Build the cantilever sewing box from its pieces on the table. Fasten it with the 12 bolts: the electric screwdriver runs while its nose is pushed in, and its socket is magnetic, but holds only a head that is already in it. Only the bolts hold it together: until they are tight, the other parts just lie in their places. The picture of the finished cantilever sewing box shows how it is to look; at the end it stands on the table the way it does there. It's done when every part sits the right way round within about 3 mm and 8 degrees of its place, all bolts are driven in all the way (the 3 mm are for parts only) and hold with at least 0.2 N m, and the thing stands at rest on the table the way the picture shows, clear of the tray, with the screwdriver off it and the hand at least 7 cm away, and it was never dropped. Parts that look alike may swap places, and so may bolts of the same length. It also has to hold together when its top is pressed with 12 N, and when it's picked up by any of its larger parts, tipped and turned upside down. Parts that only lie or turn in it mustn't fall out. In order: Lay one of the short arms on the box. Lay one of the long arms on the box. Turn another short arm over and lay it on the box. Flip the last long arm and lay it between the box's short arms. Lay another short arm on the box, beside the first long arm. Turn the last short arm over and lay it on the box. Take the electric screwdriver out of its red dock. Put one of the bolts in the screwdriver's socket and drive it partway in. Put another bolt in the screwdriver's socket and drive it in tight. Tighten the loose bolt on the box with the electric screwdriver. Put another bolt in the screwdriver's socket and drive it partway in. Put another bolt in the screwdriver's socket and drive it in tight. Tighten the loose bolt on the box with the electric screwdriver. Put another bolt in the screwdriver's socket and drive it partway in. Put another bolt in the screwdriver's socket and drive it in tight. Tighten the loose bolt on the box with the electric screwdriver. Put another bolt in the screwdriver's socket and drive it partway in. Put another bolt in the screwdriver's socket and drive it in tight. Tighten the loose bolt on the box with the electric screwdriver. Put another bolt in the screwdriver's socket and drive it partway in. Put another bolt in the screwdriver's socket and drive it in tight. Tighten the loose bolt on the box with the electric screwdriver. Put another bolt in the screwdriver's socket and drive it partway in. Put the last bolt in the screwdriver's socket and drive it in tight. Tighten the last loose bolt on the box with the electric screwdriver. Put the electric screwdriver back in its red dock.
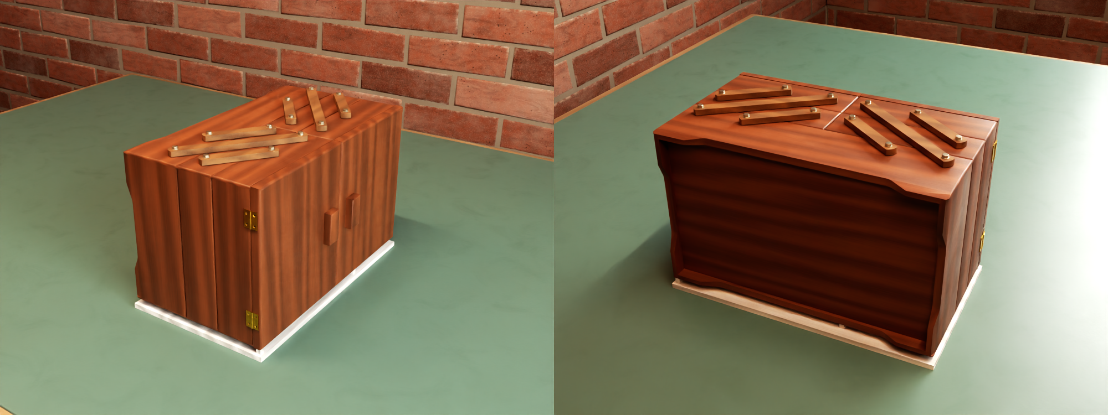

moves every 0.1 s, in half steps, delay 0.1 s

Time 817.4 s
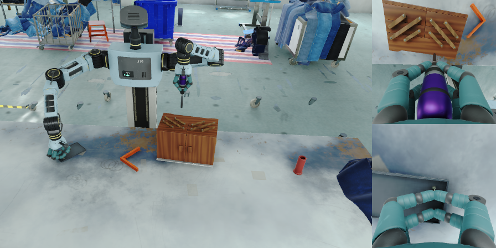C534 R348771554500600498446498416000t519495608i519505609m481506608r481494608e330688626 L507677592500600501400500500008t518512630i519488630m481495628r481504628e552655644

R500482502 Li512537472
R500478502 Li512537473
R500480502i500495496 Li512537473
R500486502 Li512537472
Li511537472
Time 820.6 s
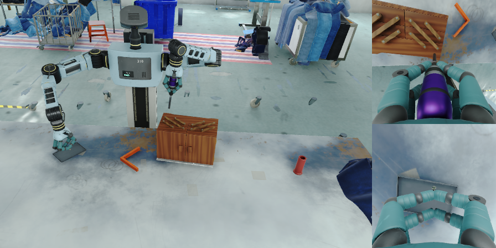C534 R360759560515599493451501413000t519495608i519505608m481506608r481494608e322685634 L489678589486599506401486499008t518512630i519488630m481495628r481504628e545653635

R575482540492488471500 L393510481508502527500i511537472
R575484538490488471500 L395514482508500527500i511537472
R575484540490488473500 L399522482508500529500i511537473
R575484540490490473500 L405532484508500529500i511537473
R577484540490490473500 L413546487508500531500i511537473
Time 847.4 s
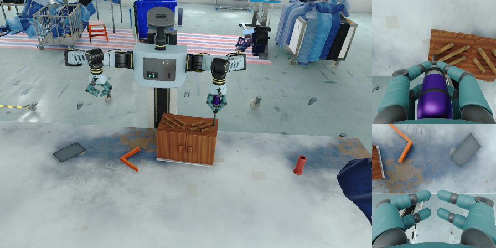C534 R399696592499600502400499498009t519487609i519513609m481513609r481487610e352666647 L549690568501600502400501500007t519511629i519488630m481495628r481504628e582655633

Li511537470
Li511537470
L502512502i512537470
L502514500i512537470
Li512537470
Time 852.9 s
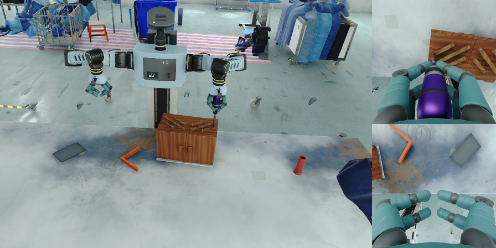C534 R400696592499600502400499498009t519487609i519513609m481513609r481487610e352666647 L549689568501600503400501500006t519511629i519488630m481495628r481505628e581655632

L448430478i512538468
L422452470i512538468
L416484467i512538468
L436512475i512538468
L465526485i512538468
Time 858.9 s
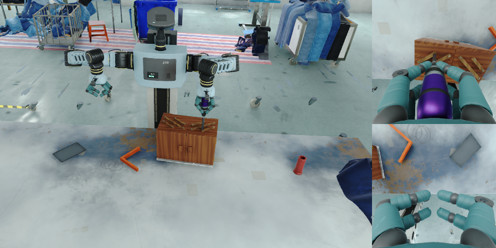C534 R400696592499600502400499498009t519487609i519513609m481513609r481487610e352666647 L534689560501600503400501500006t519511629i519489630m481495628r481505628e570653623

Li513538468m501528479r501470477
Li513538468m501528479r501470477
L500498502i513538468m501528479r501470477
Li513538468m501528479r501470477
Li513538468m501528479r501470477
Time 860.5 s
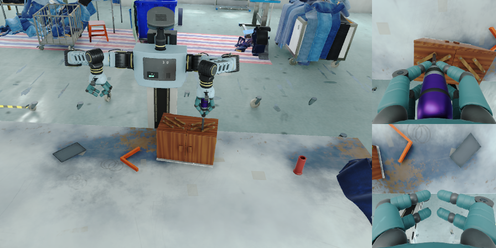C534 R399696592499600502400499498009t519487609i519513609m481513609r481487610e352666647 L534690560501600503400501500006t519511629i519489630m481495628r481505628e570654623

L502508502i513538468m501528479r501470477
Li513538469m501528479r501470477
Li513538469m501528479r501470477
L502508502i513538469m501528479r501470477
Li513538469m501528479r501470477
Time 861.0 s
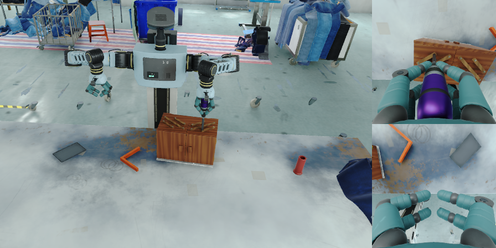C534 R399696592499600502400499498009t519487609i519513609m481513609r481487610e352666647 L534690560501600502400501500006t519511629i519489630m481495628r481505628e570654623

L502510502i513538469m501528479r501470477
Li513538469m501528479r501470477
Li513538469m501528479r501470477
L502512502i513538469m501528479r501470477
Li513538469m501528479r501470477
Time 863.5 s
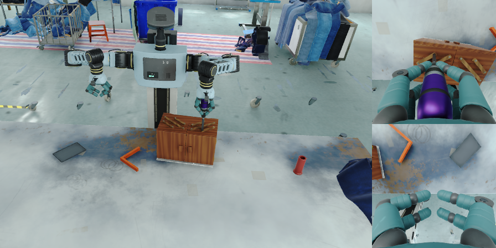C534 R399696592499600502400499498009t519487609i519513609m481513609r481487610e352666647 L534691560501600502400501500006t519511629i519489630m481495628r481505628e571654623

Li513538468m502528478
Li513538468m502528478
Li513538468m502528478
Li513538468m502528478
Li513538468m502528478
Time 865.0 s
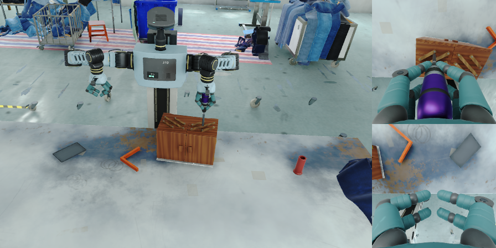C534 R400695592499600502400499498009t519487609i519513609m481513609r481487610e352666647 L534683561501600503400500500006t519511629i519489630m481495628r481505628e569651623

Li513538468m502528478
Li513538468m502528478
L500496504i513538468m502528478r500470477
Li513538468m502528478
Li513538468m502528478
Li513538468m502528478
Li513538468m502528478
Li513538468m502528478
Li513538468m502528478
Li513538468m502528478
Li513538468m502528478
Li513538468m502528478
Li513538468m502528478
Li513538468m502528478
Li513538468m502528478
Li513538468m502528478
Li513538468m502528478
Li513538468m502528478
Li513538468m502528478
Li513538468m502528478
Li513538468m502528478
Li513538468m502528478
Li513538468m502528478
Li513538468m502528478
Li513538468m502528478
Li513538468m502528478
Li513538468m502528478
Li513538468m502528478
Li513538468m502528478
Li513538468m502528478
Li513538468m502528478
Li513538468m502528478
Li513538468m502528478
Li513538469m502528478
Li513538469m502528478
Li513538469m502528478
Li513538469m502528478
Li513538469m502528478
Li513538469m502528478
Li513538469m502528478
Li513538469m502528478
Li513538469m502528478
Li513538469m502528478
Li513538469m502528478
Li513538469m502528478
Li513538469m502528478
Li513538469m502528478
Li513538469m502528478
Li513538469m502528478
Li513538469m502528478
Li513538469m502528478
Li513538469m502528478
Li513538469m502528478
Li513538469m502528478
Li513538469m502528478
Li513538469m502528478
Li513538469m502528478
Li514538469m502528478
Li514538469m502528478
Li514538469m502528478
Li514538469m502528478
Li514538469m502528478
Li514538469m502528478
Li514538469m502528478
Li514538469m502528478
Li514538469m502528478
Li514538469m502528478
Li514538469m502528478
Li514538469m502528478
Li514538469m502528478
Li514538469m502528478
Li514538469m502528478
Li514538469m502528478 B500501500
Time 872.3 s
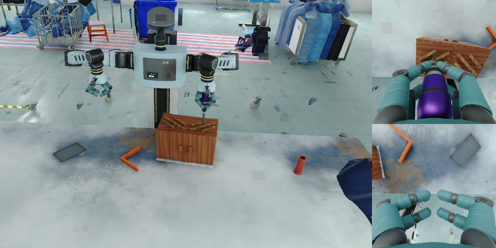C534 R400696592499600502400499498009t519487609i519513609m481513609r481487610e352666647 L534683561501600503400501500006t519511629i519489630m481495628r481505628e569651623

Li514538469m502528478 B500506500
Li514538469m502528478 B500514500
Li514538469m502528478 B500524500
Li514538469m502528478 B500534500
Li514538469m502528478 B500543500
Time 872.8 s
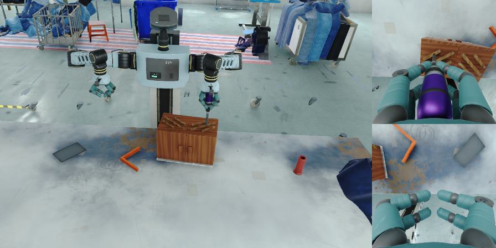C534 R409696592499600502400499498009t519487609i519513609m481513609r481487610e362666647 L543683561501600503400501500006t519511629i519489630m481495628r481505628e579651623

Li514538468m502528477 B500550500
Li514538468m502528477 B501556499
Li514538469m502528478 B501561499
Li514538469m502528478r501469477 B500565500
Li514538469m502528478r501469477 B500567500
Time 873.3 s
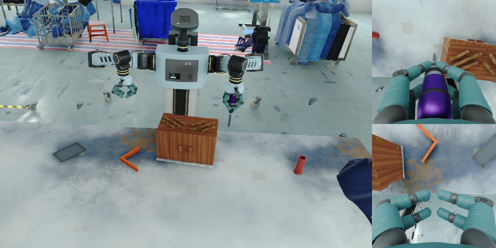C534 R440696591499600502400499498009t519487609i519513609m481513609r481487610e392666646 L574683560501600503400501500006t519511629i519489630m481495628r481505628e610651622

Li514538468m502528477 B500568500
Li514538468m502528477 B500567500
Li514538468m502528477 B501564500
Li514538469m502528478r501469477 B501560499
Li514538469m502528478r501469477 B500556499
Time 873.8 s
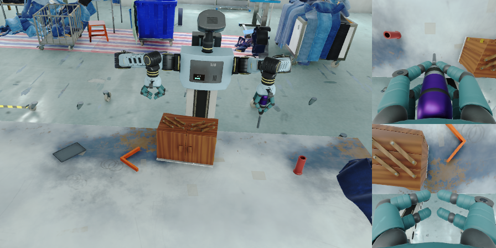C534 R476695591498600502400498499009t519487609i519513609m481513609r481487610e427666646 L610683559500600503400500500006t519511629i519489630m481495628r481505628e645651621

Li514538468m502528477 B500549500
Li514538468m502528477 B500542500
Li514538468m502528477 B500533500
Li514538469m502528478r501469477 B500524500
Li514538469m502528478r501469477 B500514500
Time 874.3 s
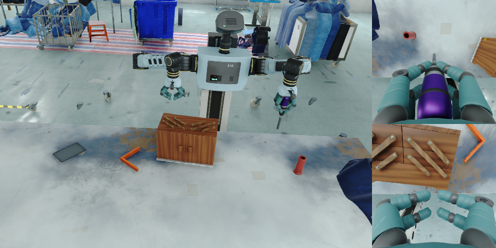C534 R497695591498600502400498499009t519487609i519513609m481513609r481487610e448666646 L631683559500600503400500500006t519511629i519489630m481495628r481505628e665651621

Li514538468m502528477
Li514538468m502528477
Li514538468m502528477
Li514538468m502528477r501469476
Li514538469m502528478r501469477
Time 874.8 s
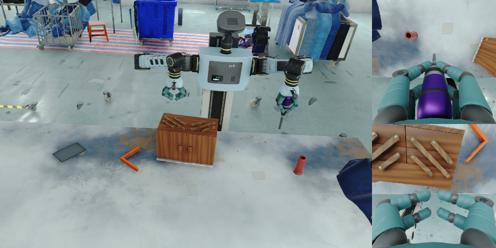C534 R497696591499600502400499499009t519487609i519513609m481513609r481487610e450666646 L631683559501600503400501501006t519511629i519489630m481495628r481505628e667651621

Li514538469m502528478r501469477
Li514538468m502528477r501469476
Li514538468m502528477r501469476
Li514538468m502528477r501469476
Li514538469m502528478r501469477
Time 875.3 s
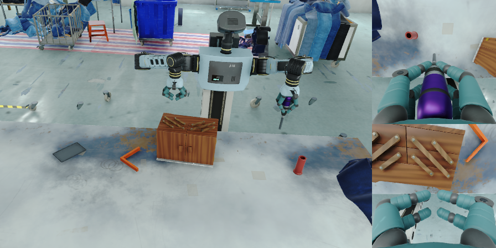C534 R497696591499600502400499499009t519487609i519513609m481513609r481487610e450666646 L632683559501600503400501500006t519511629i519489630m481495628r481505628e667651621

Li514538469m502528478r501469477
Li514538468m502528477r501469476
Li514538468m502528477r501469476
Li514538468m502528477r501469476
Li514538469m502528478r501469477
Li514538469m502528478r501469477
L506502500i514538468m502528477r501469476
L518512495i514538468m502528477r501469476
L537524487i514538469m502528477r501469476
L556536478i514538469m502528477r501469476
L570546472i514538469m502528477r501469476
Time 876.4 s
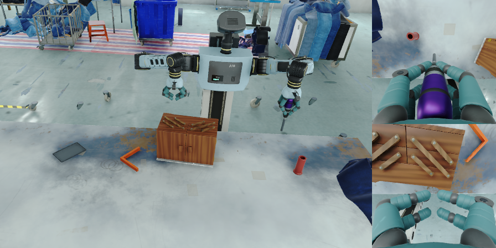C534 R497696591499600502400499499009t519487609i519513609m481513609r481487610e450666646 L637687557501600503400501501006t519511629i519489630m481495628r481505628e668653621

L581556466i514538469m502528477r501469476
L585562465i514538469m502528477r501469476
L587564463i514538469m502528477r501469476
L585560465i514538469m502528477r501469476
L581556466498500500500i514538469m502528477r501469476
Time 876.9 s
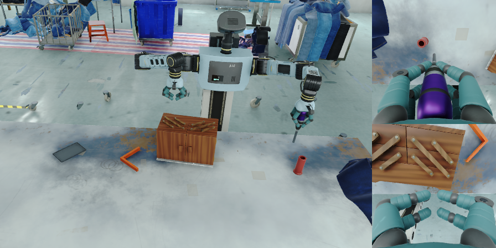C534 R497696591499600502400499499009t519487609i519513609m481513609r481487610e450666646 L654700549500600504400500500006t519511629i519489630m481495628r481505628e670659620

L570550472i514538469m502528477r501469476
L556542478i514538469m502528477r501469476
L537530487i514538469m502528477r501469476
L519516493i514538469m502528477r501469476
Li514538469m502528477r501469476
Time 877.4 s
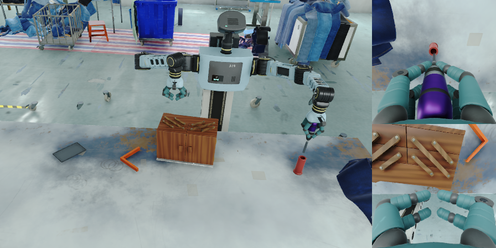C534 R497696590498600502400499499009t519487609i519513609m481513609r481487610e450666646 L665709544500600504400500500006t519511629i519489630m481495628r481505628e669663618

Li514538469m502528477r501469476
Li514538469m502528477r501469476
Li514538469m502528477r501469476
Li514538469m502528477r501469476
Li514538469m502528477r501469476
Li514538469m502528477r501469476
Li514538469m502528477r501469476
Li514538469m502528477r501469476
L500498504i514538469m502528477r501469476
Li514538469m502528477r501469476
Li514538469m502528477r501469476
Li514538469m502528477r501469476
Li514538469m502528477r501469476
Li514538469m502528477r501469476
L498504502i514538469m502528477r501469476
L498520502i514538469m502528477r501469476
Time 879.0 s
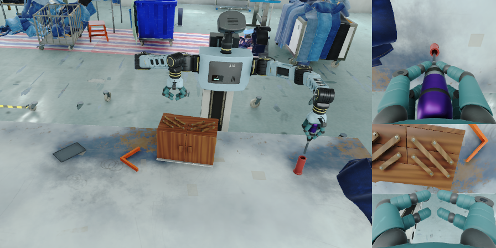C534 R497696591499600502400499499009t519487609i519513609m481513609r481487610e450666646 L665709543500600503400500500006t519511629i519489630m481495628r481505628e669664618

L496540502i514538469m502528477r501469476
L498556504i514538469m502528477r501469476
L498566504i514538469m502528477r501469476
L500572504i514538469m502528477r501469476
L500574502i514538469m502528477r501469476
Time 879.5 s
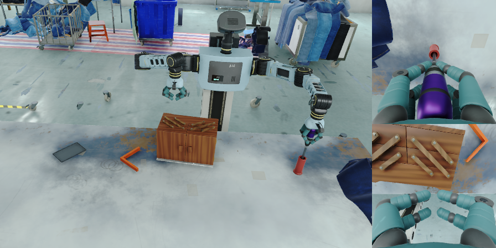C534 R497696590499600502400499499009t519487609i519513609m481513609r481487610e450666646 L665720543500600503400500500006t519511629i519489630m481495628r481505628e670668618

L500574504i514538469m502528477r501469476
L498566504i514538469m502528477r501469476
L498552504i514537469m502528477r501469476
L500534504i514537469m502528477r501469476
L500516504i514537469m502528477r501469476
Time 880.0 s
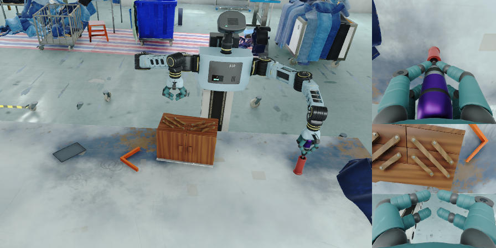C534 R497696590499600502400499499009t519487609i519513609m481513609r481487610e450666646 L665734543500600503400500500006t519511629i519489630m481495628r481505628e671674618

Li514537469m502528477r501469476
Li514537469m502528478r501469476
Li514537469m502528478r501469476
Li514537469m502528477r501469476
Li514537469m502528477r501469476
Li514537469m502528478r501469476
L500500504i514537469m502528478r501469476
L500504504i514537469m502528478r501469476
L500506504i514537469m502528478r501469476
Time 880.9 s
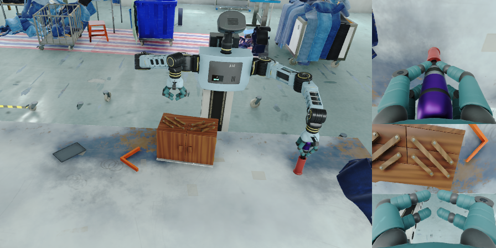C534 R497696591499600502400499499009t519487609i519513609m481513609r481487610e450666646 L665736543500600503400500500006t519511629i519489630m481495628r481505628e671674618

L500506502i514537469m502528478r501469476
L500506502i514537469m502528478r501469476
L500506502i514537469m502528478r501469476
L500504502i514537469m502528478r501469476
L500504502i514537470m502528478r501469476
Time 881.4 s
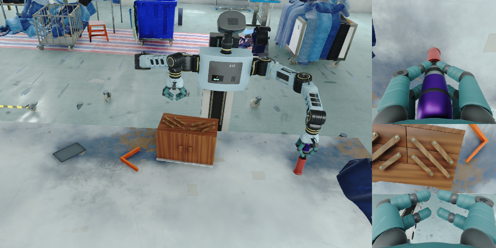C534 R497696591499600502400499499009t519487609i519513609m481513609r481487610e450666646 L665738543500600503400500500006t519511629i519489630m481495628r481505628e671675618

L500506502i514537470m502528478r501469476
L500508504i514537470m502528478r501469476
L500508504i514537470m502528478r501469476
L500496504t497478487i514537470m502528478r501469476
Li514537470m502528478r501469476
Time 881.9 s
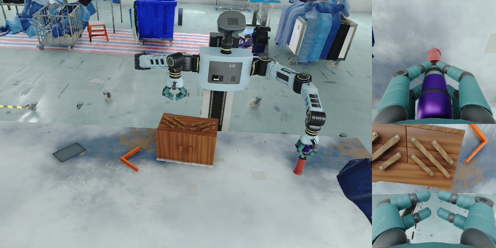C534 R497696591499600502400499499009t519487609i519513609m481513609r481487610e450666646 L665739543500600503400500500006t519511629i519489630m481495628r481505628e671676618

Li514537470m503528478r501469476
Li514537470m503528478r501469476
Li514537469m503528477r501469475
Li514537469m503528477r501469475
Li514537470m503528478r501469476
L498498504t498480489i510536472m502525482r501473480
Lt499491496i504517491m501511493r500487493
Lt500501500i500499500m500499500r500501500
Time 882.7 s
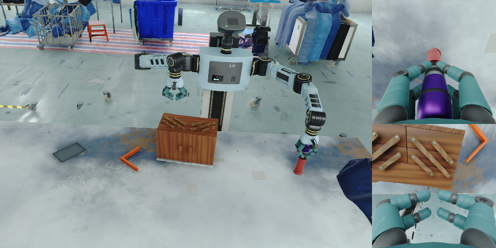C534 R497696591499600502400499499009t519487609i519513609m481513609r481487610e450666646 L665739543500600503400500500006t519511629i519488630m481495628r481506628e671676618

Lt500502500i500499500m500499500r500501500
Lm500499500r500501500
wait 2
Lt499499499
Li500504498
Lt498498499m500501499
hold
Li500505497
Lt499497499r500501499
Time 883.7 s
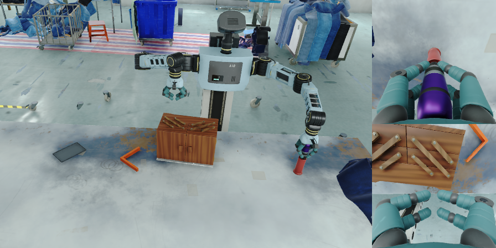C534 R497696591499600502400499499009t519487609i519513609m481513609r481487610e450666646 L665739544500600503400500500013t519514630i519484630m481493628r481507628e671676618

Li500506497
Lt499509500i500495499m500487501r500516501
Lt499524501i500481500m500470502r500532501
Lt499528500i500477500m500464502r500537501
Lt500517500m500477501r500521501
Lt501503500i500492500m500493500r500506501
Lt501497501i500499501m500501501r500498501
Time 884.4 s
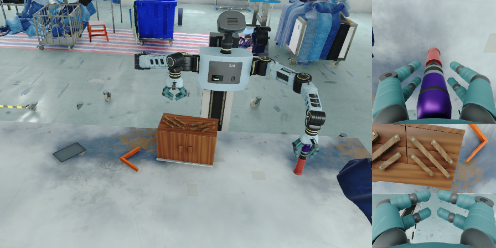C534 R497696591499600502400499499009t519487609i519513609m481513609r481487610e450666646 L665739543500600503400500500060t518540630i519463630m481461630r481540630e671676618

Lm500503501r500497501
hold
hold
Lr500499500
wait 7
L502490502
L502474502
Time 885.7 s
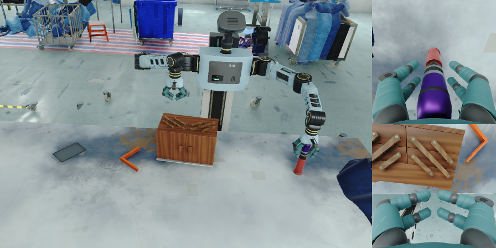C534 R497696591499600502400499499009t519487609i519513609m481513609r481487610e450666646 L665739543500600503400500500057t519536631i519464631m481464631r481536631e671676618

L502450502
L502426502
L500412504
L498404504
L498406502
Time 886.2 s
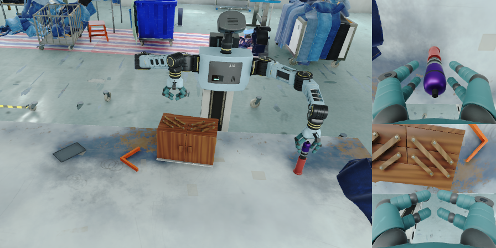C534 R497696591499600502400499499009t519487609i519513609m481513609r481487610e450666646 L665726543500600503400500500057t519536631i519464631m481464631r481536631e671670618

L500410502
L500422502
L498438504
L498458504
L500478504
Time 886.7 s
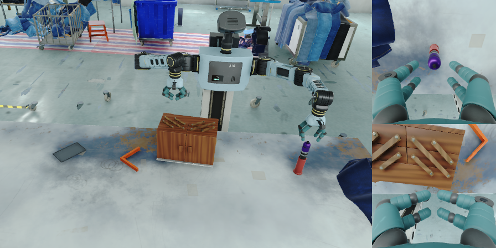C534 R497696591499600502400499499009t519487609i519513609m481513609r481487610e450666646 L665710543500600503400500500057t519536631i519464631m481464631r481536631e669664618

hold
hold
hold
hold
hold
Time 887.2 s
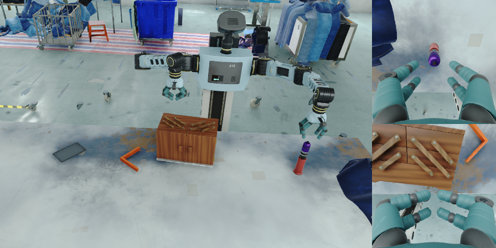C534 R497696591499600502400499499009t519487609i519513609m481513609r481487610e450666646 L665708543500600503400500500057t519536631i519464631m481464631r481536631e668664618

hold
hold
hold
hold
hold
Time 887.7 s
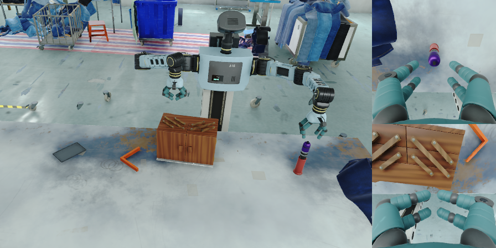C534 R497696591499600502400499499009t519487609i519513609m481513609r481487610e450666646 L665708543500600503400500500057t519536631i519464631m481464631r481536631e668664618

done
